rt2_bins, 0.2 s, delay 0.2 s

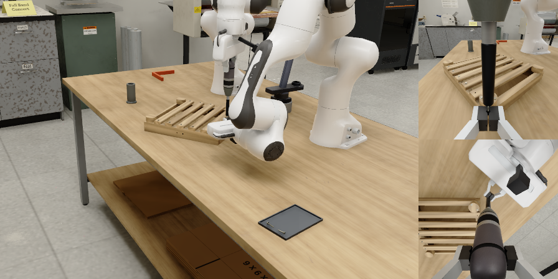R 459 263 303, 0 1 -100, 82 57 0, 35. L 460 272 119, -9 -100 0, -100 9 1, 2. Camera 1286 1488 658, -49 -79 -38, -86 52 3

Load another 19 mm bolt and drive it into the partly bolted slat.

0 128 128 126 128 128 128 255 128 128 128 128 128 128 255
